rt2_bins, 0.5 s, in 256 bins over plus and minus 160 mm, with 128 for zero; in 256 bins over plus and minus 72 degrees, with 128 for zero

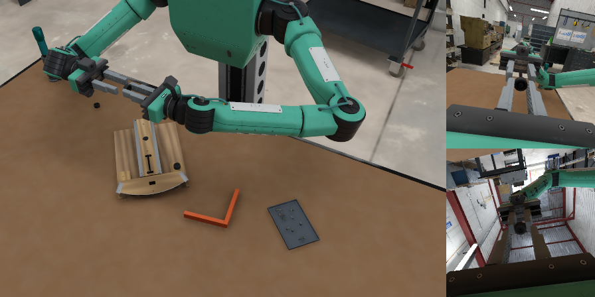R 579 -31 342, 0 100 0, -100 0 0, 32. L 579 10 341, 0 -100 0, -100 0 -1, 21. Base. Camera 1224 630 1034, -60 -33 -73, -47 88 0

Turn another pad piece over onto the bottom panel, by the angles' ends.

0 128 136 129 128 128 128 180 128 128 128 128 128 128 219 128 128 128
